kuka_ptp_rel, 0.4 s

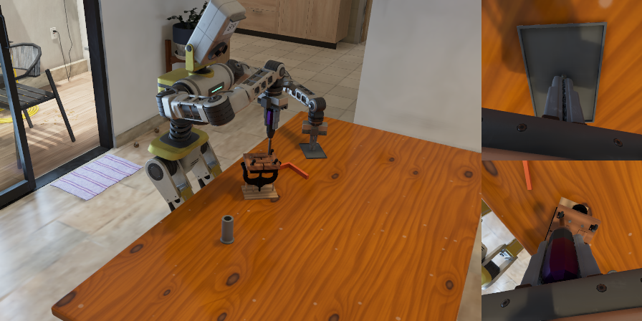R joints 103 24 -78 102 -74 104 10, 381 -49 277, 0 1 -100, 95 -32 0, 32. L joints 49 66 -60 100 -107 85 142, 416 353 21, 0 -1 -100, 93 36 0, 2. Torso joints 350. Base. Camera 1055 -1540 993, -42 78 -47, 87 49 3

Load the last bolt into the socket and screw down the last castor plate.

R: PTP_REL {A1 -0.08, A2 0.03, A3 -0.04, A4 0.21, A5 -0.05, A6 -0.10, A7 0.15}
R: GRIP(22.2)
L: PTP_REL {A1 -0.69, A2 2.17, A3 1.76, A4 3.39, A5 7.29, A6 -2.44, A7 -19.28}
L: GRIP(0.0)
